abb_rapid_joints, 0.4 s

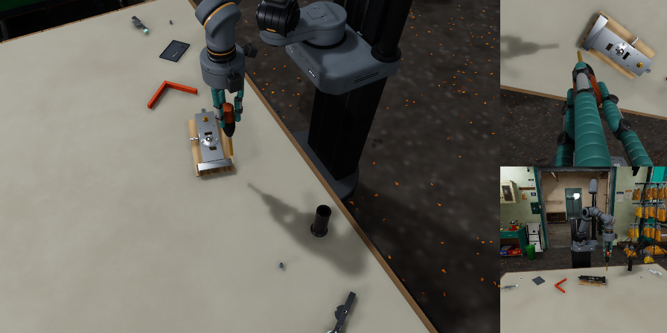R joints 6 -45 17 94 -23 81 -44, 484 205 256, 0 1 -100, 87 -50 0, 36. Torso joints 721. Base. Camera 743 882 1025, -25 -53 -81, -90 45 -2
MoveAbsJ [5.7,-45.1,16.8,94.3,-23.2,81.4,-44.0], vmax, fine, tool0;
g_MoveTo 35.8;
Set_torso [720.6];
Set_base [0.0,0.0,0.0];

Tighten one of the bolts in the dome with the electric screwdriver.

MoveAbsJ [13.8,-41.2,17.6,95.8,-22.5,78.8,-54.9], vmax, fine, tool0;
g_MoveTo 24.2;
Set_base [0.0,0.2,0.0];
